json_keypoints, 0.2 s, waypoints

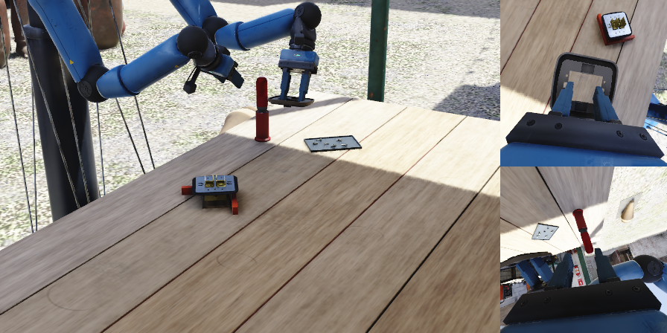R 511 19 230, -7 79 -62, -99 2 14, 41. L 660 83 185, 9 -52 -85, -98 -20 1, 39. Base. Camera 1514 -1451 740, -50 77 -39, 84 53 -2
{"right": {"points": [518.9, -75.0, 303.6, 541.5, 18.4, 225.6, 480.7, 20.0, 233.9]}, "left": {"points": [649.2, 144.6, 287.0, 631.4, 76.8, 185.3, 689.0, 88.4, 184.4]}, "base": [0.0, 0.0, 0.000]}

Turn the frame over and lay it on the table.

{"right": {"points": [504.3, -69.6, 289.3, 507.8, 40.2, 235.5, 462.1, 35.9, 244.2]}, "left": {"points": [618.9, 184.1, 310.0, 599.3, 98.4, 221.6, 665.4, 112.6, 219.1]}, "base": [0.0, 0.2, 0.000]}
